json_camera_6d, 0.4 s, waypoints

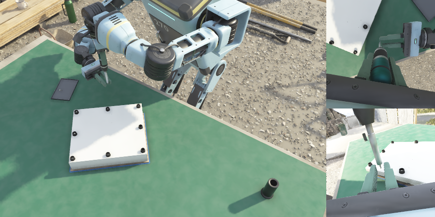R -257 -119 1307, 65 67 -36, -75 50 -43, 16. L -249 -205 1193, -1 65 76, -36 -71 60, 31. Base. Camera 1819, 0 -65 -76
{"right": {"position": [-0.257, -0.119, 1.307], "rotation": [0.104, -0.553, -0.826, -0.752, 0.500, -0.429], "gripper": 0.016}, "left": {"position": [-0.249, -0.205, 1.193], "rotation": [-0.934, 0.265, -0.240, -0.357, -0.714, 0.602], "gripper": 0.031}, "base": [0.000, 0.000, 0.000]}

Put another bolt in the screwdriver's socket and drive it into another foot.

{"right": {"position": [-0.291, -0.131, 1.325], "rotation": [0.238, -0.604, -0.760, -0.709, 0.426, -0.561], "gripper": 0.016}, "left": {"position": [-0.222, -0.183, 1.166], "rotation": [-0.948, 0.234, -0.216, -0.318, -0.724, 0.612], "gripper": 0.000}, "base": [0.000, 0.000, 0.000]}
